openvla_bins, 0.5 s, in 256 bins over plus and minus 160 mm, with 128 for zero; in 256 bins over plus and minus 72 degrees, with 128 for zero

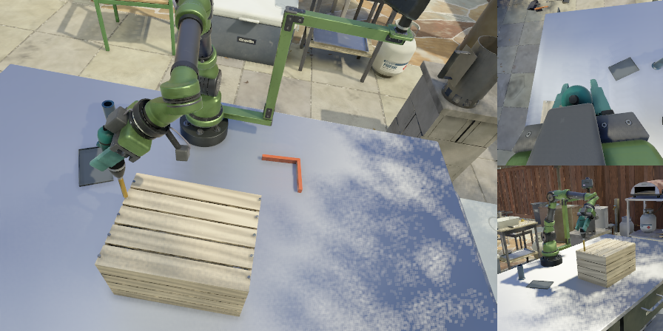R -279 -22 620, -79 41 46, -4 -78 63, 39. Camera 840, 12 -62 -77

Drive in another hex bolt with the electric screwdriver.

127 131 131 128 128 128 79
